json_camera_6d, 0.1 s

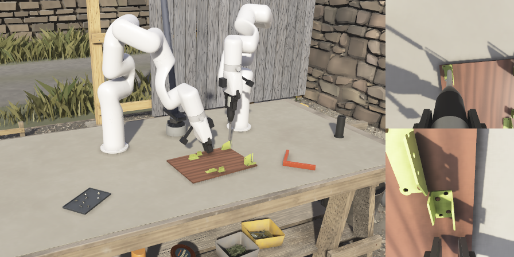R 65 78 1814, 30 83 47, -42 -33 84, 16. L 167 -108 1800, -1 93 36, 42 33 -85, 34. Camera 765, 1 -93 -36
{"right": {"position": [0.065, 0.078, 1.814], "rotation": [-0.855, 0.454, -0.251, -0.423, -0.331, 0.844], "gripper": 0.016}, "left": {"position": [0.167, -0.108, 1.800], "rotation": [0.906, -0.145, 0.397, 0.423, 0.327, -0.845], "gripper": 0.034}}

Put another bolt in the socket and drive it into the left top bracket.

{"right": {"position": [0.065, 0.082, 1.815], "rotation": [-0.855, 0.454, -0.249, -0.421, -0.330, 0.845], "gripper": 0.016}, "left": {"position": [0.166, -0.091, 1.807], "rotation": [0.906, -0.145, 0.398, 0.423, 0.326, -0.845], "gripper": 0.020}}
